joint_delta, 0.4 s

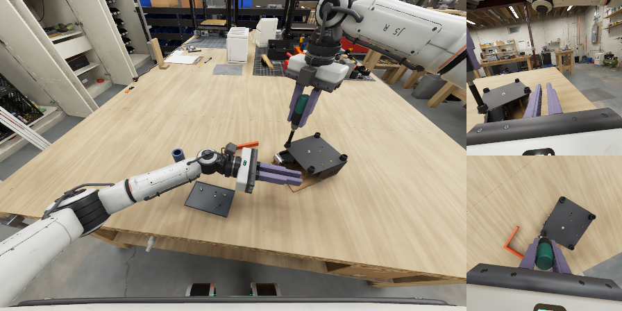R joints 102 30 -89 70 -83 100 89, 559 -201 200, 1 0 -100, -75 -67 0, 30. L joints 50 19 -73 86 -43 39 -87, 396 -180 116, -18 -98 -8, -98 18 0, 14. Torso joints 282. Base. Head 0 48. Camera 148 0 489, 67 0 -74, 0 -100 0

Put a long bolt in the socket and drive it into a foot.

R493503498503499493500470 L501499500498501501501500 B500500500
